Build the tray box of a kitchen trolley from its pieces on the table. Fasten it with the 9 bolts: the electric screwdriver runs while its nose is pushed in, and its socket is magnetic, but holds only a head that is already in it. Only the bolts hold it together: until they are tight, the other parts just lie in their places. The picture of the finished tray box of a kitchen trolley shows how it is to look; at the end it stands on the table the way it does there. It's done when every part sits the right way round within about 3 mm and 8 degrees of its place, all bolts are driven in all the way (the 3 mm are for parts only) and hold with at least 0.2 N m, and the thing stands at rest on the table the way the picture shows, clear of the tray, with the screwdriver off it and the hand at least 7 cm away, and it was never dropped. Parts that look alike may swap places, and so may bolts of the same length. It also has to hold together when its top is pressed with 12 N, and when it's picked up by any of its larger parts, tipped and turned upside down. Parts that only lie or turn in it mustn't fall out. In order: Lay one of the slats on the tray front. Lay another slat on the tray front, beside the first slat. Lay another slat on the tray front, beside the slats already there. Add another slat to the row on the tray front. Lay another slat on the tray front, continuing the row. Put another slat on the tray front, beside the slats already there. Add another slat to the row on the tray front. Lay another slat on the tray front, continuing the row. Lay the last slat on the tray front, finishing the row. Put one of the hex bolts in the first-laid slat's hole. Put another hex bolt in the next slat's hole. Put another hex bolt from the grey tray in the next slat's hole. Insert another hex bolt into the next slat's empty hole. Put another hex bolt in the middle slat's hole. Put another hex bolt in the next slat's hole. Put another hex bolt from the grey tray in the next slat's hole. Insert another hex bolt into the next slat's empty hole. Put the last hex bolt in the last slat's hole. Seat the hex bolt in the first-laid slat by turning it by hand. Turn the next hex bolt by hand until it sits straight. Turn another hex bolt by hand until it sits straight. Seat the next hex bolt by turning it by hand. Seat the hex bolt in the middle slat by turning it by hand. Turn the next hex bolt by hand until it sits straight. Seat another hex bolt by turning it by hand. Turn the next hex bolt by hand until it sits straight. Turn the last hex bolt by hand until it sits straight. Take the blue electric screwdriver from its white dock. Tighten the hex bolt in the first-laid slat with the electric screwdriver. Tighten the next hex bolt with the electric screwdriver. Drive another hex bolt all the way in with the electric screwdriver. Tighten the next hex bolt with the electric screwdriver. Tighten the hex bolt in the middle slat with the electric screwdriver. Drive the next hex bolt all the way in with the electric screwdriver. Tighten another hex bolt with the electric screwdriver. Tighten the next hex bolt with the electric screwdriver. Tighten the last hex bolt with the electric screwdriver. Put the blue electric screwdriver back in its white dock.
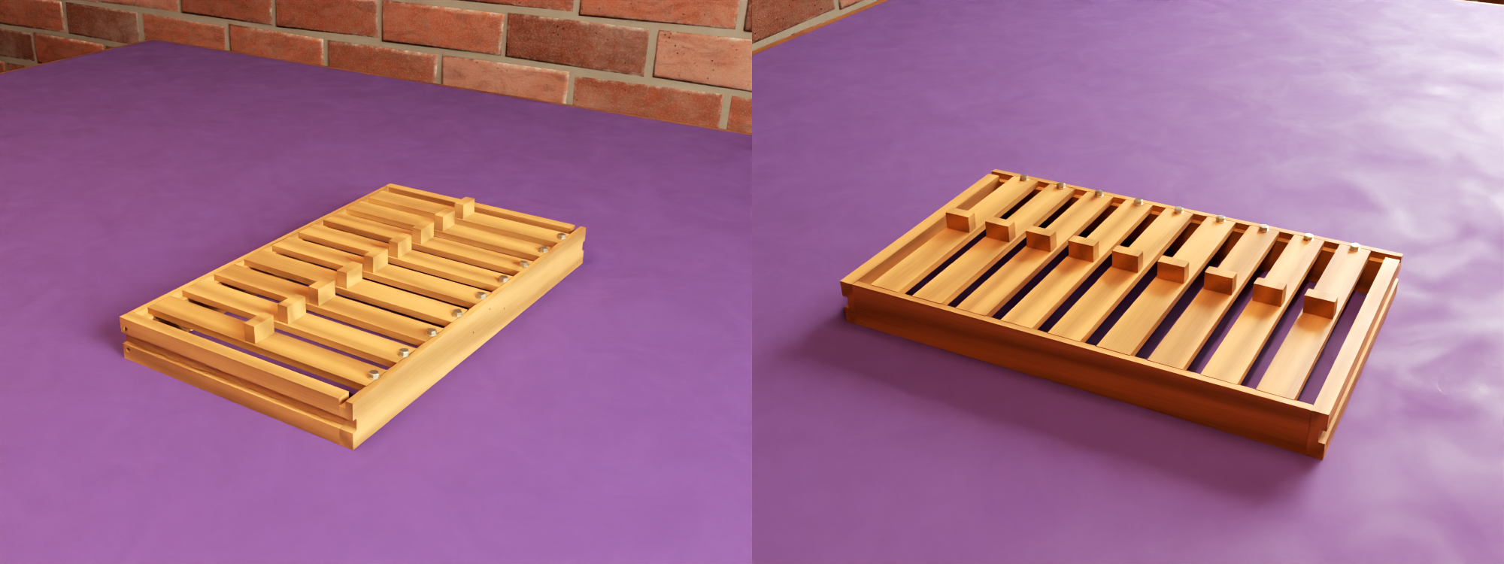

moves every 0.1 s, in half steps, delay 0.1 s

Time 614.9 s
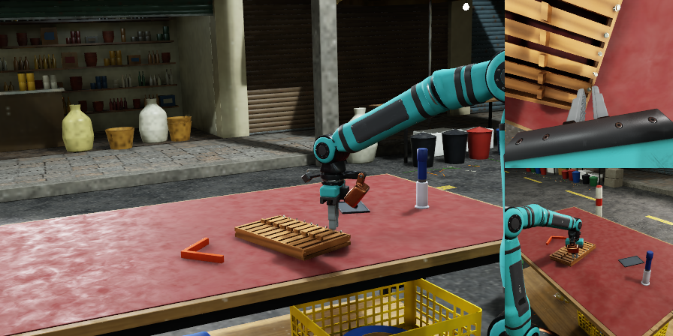C510 R553621650500600500531500595013

R498496504501370492500
R497498506503370490500
R496498507505370491500
R493498508508368493500
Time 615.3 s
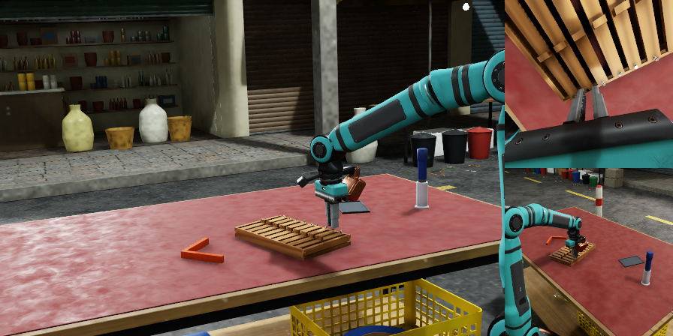C510 R552621651503600502452500588013

R495496509511368493500
R495496509514370495500
R495496509514372497500
R494496508513376501500
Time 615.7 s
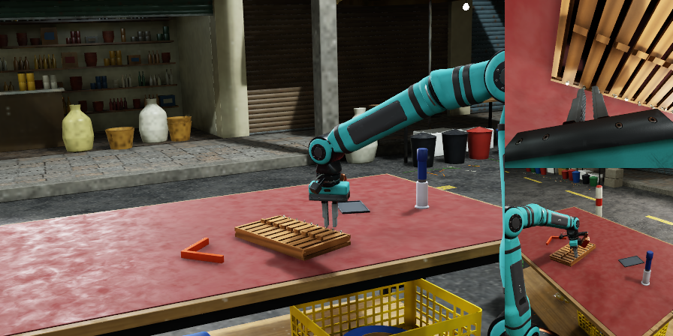C510 R551621653503599510403500525013

R494496508512382503500
R495496509512386504500
R497496508509392505500
R496498507508396507500
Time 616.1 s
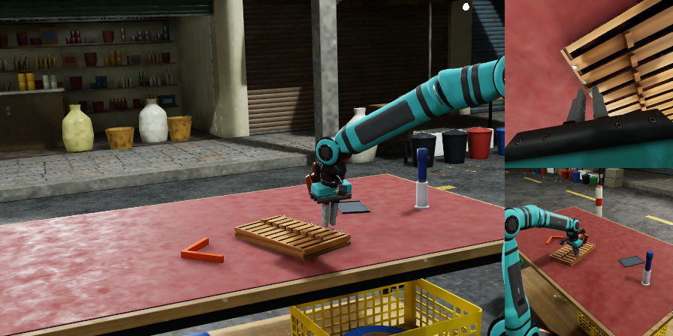C510 R550620655491598516412500452013

R498496506507398508500
R497496506504398507500
R498496504503400508500
R498498505501398506500
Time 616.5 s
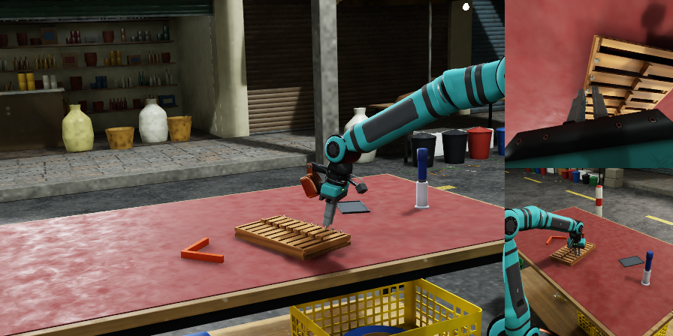C510 R549620656478597510459500409013

R499500502500396506500
R498500504499392506500
R498500502498384504500
R500502500498384502500
